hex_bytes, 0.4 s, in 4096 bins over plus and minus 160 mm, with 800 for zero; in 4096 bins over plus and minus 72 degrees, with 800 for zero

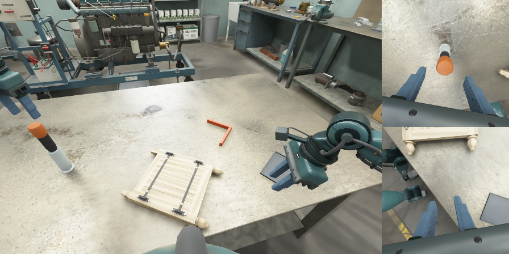R 231 420 263, -34 94 6, 18 0 98, 30. L -488 303 416, 0 100 3, 97 0 -26, 66. Base. Head 0 41. Camera 581, 0 66 75, 100 0 0

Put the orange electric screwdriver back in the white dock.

800800800800800800BA180080080080080080066E800800800800800
